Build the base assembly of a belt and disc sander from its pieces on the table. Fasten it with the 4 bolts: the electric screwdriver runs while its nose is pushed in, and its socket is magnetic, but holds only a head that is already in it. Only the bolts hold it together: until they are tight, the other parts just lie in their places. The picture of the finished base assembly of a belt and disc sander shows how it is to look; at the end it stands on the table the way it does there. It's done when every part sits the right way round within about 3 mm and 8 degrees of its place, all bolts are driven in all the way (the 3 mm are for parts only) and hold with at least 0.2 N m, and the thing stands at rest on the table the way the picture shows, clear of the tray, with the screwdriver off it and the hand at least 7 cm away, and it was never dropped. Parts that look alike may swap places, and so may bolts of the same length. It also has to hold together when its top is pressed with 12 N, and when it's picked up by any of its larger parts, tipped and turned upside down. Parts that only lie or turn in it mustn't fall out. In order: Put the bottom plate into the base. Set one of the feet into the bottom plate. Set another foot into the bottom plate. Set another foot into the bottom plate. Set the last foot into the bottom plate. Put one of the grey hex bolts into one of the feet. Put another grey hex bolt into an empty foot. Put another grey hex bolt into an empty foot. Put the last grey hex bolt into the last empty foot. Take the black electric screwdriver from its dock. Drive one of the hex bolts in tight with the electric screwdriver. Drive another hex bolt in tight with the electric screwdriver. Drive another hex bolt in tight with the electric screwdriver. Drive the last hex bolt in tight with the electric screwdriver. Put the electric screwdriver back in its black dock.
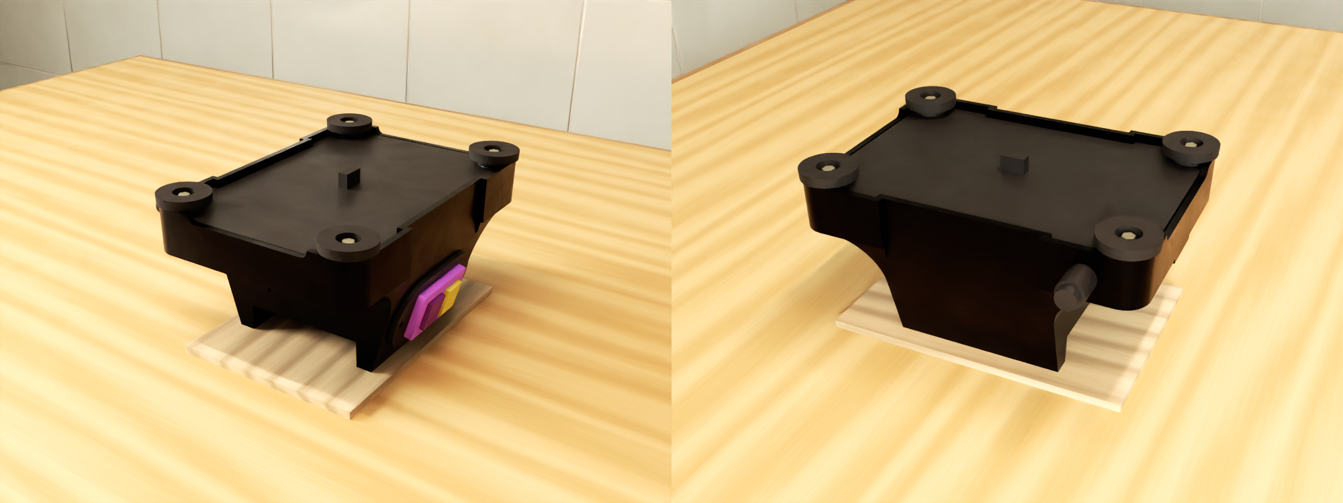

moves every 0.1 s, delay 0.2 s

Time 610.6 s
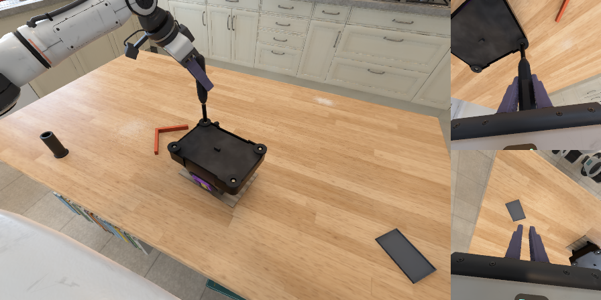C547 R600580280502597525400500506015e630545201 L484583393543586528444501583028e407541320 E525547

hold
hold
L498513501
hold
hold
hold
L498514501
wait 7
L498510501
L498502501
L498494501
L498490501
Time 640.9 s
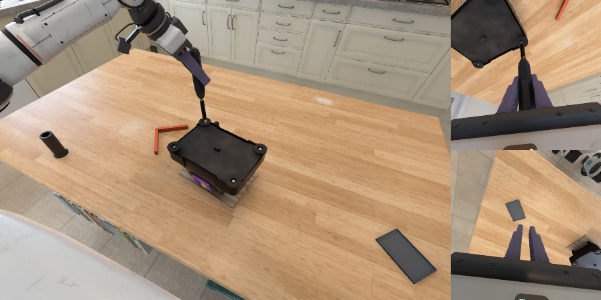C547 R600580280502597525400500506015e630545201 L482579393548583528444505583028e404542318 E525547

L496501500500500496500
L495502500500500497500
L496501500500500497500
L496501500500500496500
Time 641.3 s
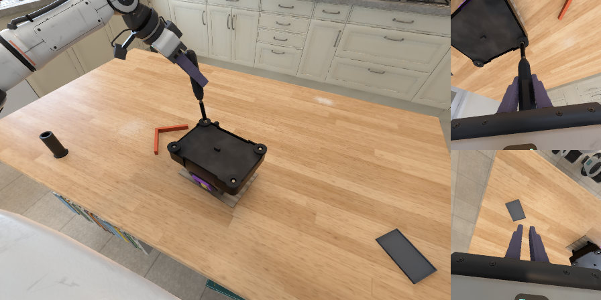C547 R600580280502597525400500506015e630545201 L480580393552581527444508583028e401543316 E525547

L497501500
hold
L501501500
hold
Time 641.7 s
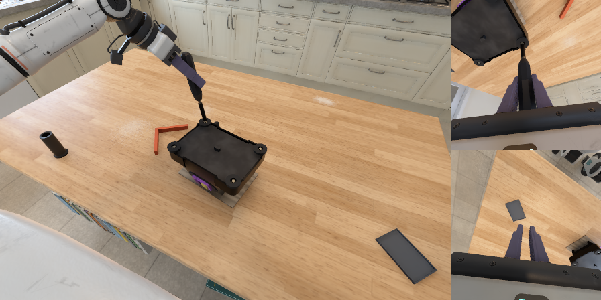C547 R600580280502597525400500506015e630545201 L479581393556579527445511583028e400544315 E525547

L502500499
hold
L502499500500500499500
L502499500
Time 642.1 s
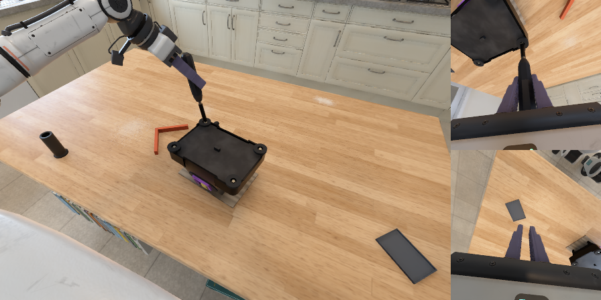C547 R600580280502597525400500506015e630545201 L479582393555579527445511583028e400544315 E525547

hold
hold
hold
hold
hold
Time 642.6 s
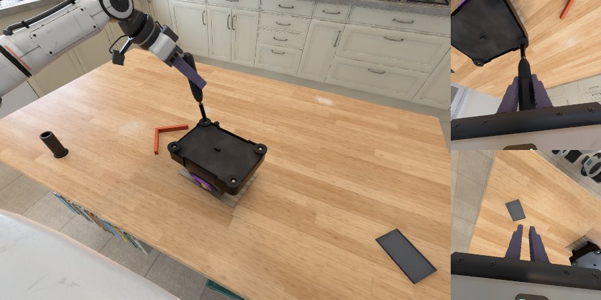C547 R600580280502597525400500506015e630545201 L480582393555579527445510583028e400544316 E525547

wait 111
L503498499
L504498499500500500500
L505498499500500501500
L506499499500500501500
L506499499500500502500
L507499499500500502500
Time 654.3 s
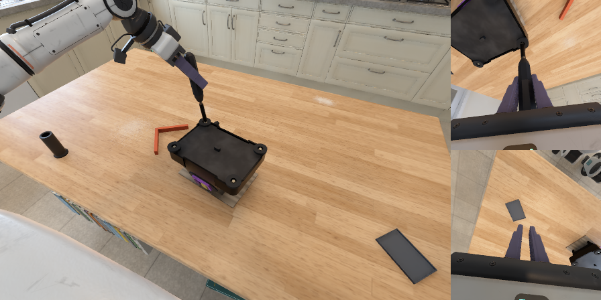C547 R600580280502597525400500506015e630545201 L481582393552581527444508582028e402543317 E525547

L507499499500500502500
L506499499501500502500e504495503
L507499499501501502500
L506499499500500502500
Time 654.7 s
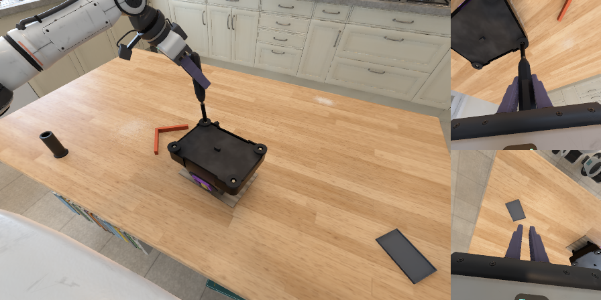C547 R600580280502597525400500506015e630545201 L483582393547584528443504582028e405542318 E525547

L506499499500500502500
L506499499500500502500
L506499499500500502500
L506499499501500502500
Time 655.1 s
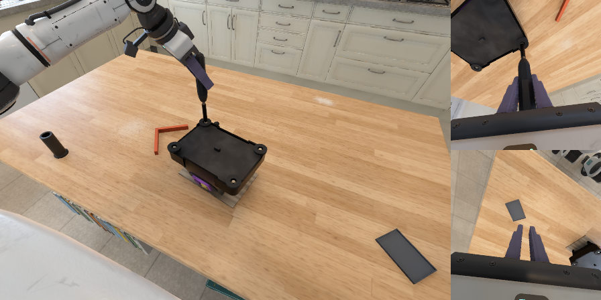C547 R600580280502597525400500506015e630545201 L485582393542586528443501583028e408541320 E525547

L506500499501500503500
L506500499501500503500
L505501499500500503500
L505501499500500503500
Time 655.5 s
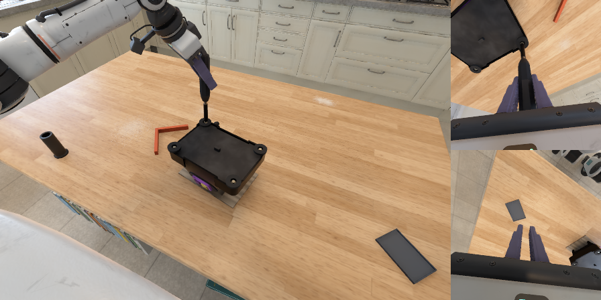C547 R600580280502597525400500506015e630545201 L487582393537588529443496582028e411540322 E525547

L505501499500500503500
L505501499500500503500
L505501499500500503500
L505502500500500503500
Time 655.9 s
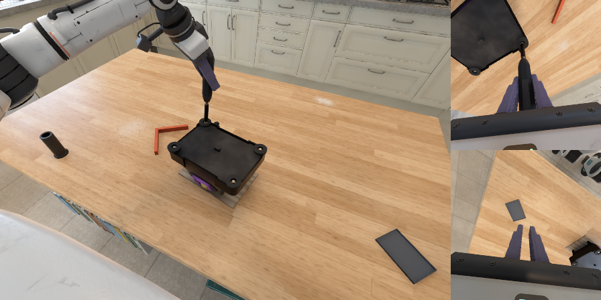C547 R600580280502597525400500506015e630545201 L489583393531590530444492582028e415539323 E525547

L505502500500500503500
L504502500500500503500
L503502500
L501502500500500500500
